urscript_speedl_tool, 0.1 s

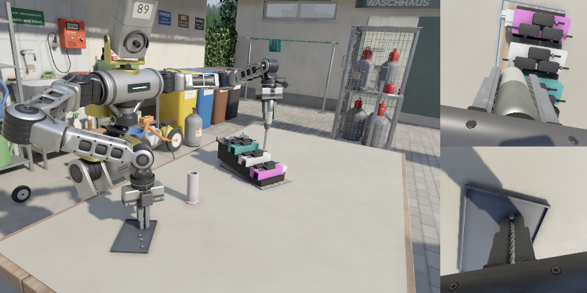R -190 511 759, 2 100 -4, 87 0 49, 5. L 227 274 1246, 9 98 -15, -86 0 -52, 34. Base. Camera 526, 2 32 95, 100 -7 0

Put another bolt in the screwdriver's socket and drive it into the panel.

speedl(in_tool([0.000, 0.000, 0.000, 0.00, 0.00, 0.00]), a=5) # right
rq_move(237) # right
speedl(in_tool([0.000, 0.000, 0.000, 0.00, 0.00, 0.00]), a=5) # left
rq_move(200) # left
set_base([0.000, 0.000, 0.00])
